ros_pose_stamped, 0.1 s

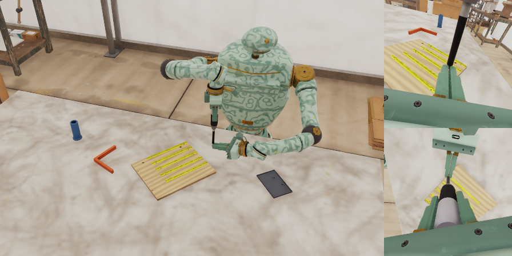R 538 -129 291, 0 1 -100, 98 20 0, 31. L 540 -119 125, -19 -96 -21, -98 20 -1, 2. Base. Camera 1832 58 1240, -77 -17 -61, -22 98 0
right_pose: {position: {x: 0.5378, y: -0.1292, z: 0.2909}, orientation: {x: -0.632, y: -0.775, z: -0.001, w: 0.004}}
right_gripper: {position: 0.0305}
left_pose: {position: {x: 0.5399, y: -0.1192, z: 0.1250}, orientation: {x: 0.490, y: -0.604, z: 0.403, w: 0.483}}
left_gripper: {position: 0.0015}
base: {forward: 0.0000, left: 0.0000, turn_left: 0.000}

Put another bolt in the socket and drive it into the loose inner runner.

right_pose: {position: {x: 0.5372, y: -0.1293, z: 0.2912}, orientation: {x: -0.665, y: -0.746, z: 0.001, w: 0.004}}
right_gripper: {position: 0.0207}
left_pose: {position: {x: 0.5398, y: -0.1191, z: 0.1244}, orientation: {x: 0.491, y: -0.604, z: 0.403, w: 0.482}}
left_gripper: {position: 0.0001}
